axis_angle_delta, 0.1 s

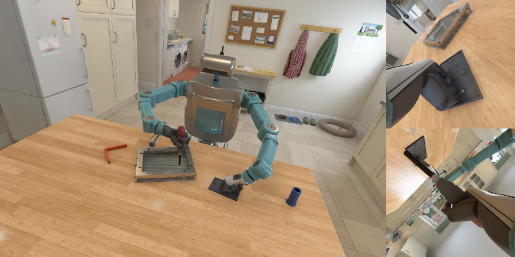R 721 -14 1024, 76 65 0, -65 76 -1, 0, tips 35 62 103, 20 35 71, 6 34 71. L 653 218 759, 0 0 -100, -8 100 0, 3, tips 18 -33 106, 18 -60 107, 6 -43 74. Base. Camera 1406 153 1501, -86 -18 -48, -26 96 10

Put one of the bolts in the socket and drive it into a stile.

right position: 0.0 0.0 0.0; rotation: -0.56 0.83 0.03 0.3; thumb: -0.1 0.3 -0.1; index: 0.2 1.2 -1.5; middle: 0.0 1.0 -1.4
left position: 0.0 0.0 -0.1; rotation: 0.93 0.34 -0.13 0.1; gripper: 0.0; thumb: 0.0 -0.5 0.0; index: 0.0 0.4 0.0; middle: 0.0 0.0 0.0
